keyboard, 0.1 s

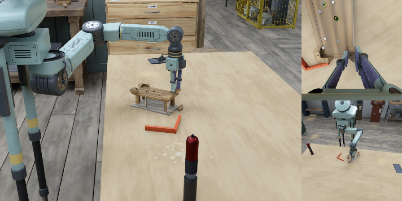R 108 664 1635, 1 100 -2, 51 2 86, 17. Base. Camera 760, 0 41 91, 100 0 0

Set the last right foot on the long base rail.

> r3 x16
